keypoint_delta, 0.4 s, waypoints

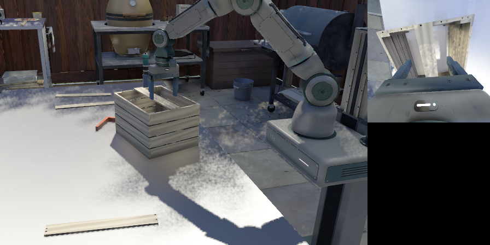R -71 444 1391, -1 100 -1, -87 -1 -50, 93. Base. Camera 662, 1 37 93, 100 -2 0

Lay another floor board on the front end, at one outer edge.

R486462513532499456469501543 B500500500
